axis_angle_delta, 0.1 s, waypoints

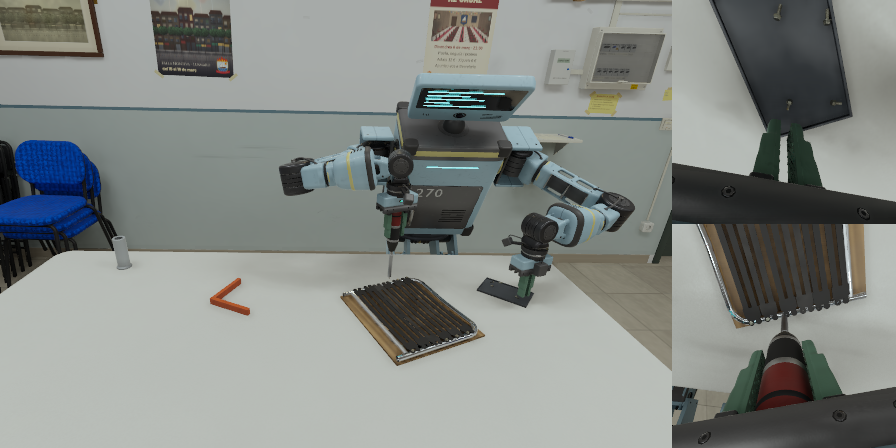R 360 -210 195, 0 0 -100, 40 -92 0, 37. L 429 181 38, 0 0 -100, -33 94 0, 9. Base. Camera 1411 -408 654, -92 2 -38, 1 100 2

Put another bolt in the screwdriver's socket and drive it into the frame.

right position: 0.0 0.1 0.1; gripper: 2.7
left position: -0.3 -0.1 -0.5; rotation: -0.10 0.27 0.96 0.7; gripper: 0.9
base: 0.0 0.0 0.0
